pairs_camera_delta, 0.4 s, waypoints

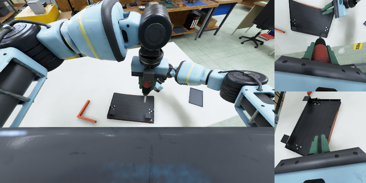R 50 9 633, -67 64 38, -38 -73 56, 9. L 39 -23 376, 0 57 82, 99 9 -7, 36. Base. Head 0 56. Camera 1365, 0 -56 -83

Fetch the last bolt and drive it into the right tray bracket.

R: position x=+97 y=-10 z=+7 rotation rx=+1.4 ry=+13.3 rz=+0.2 grip=+1 | L: position x=-43 y=-49 z=+7 rotation rx=+0.0 ry=-0.2 rz=+0.0 grip=-36 | base forward=+0 left=+0 turn_left=+0.0
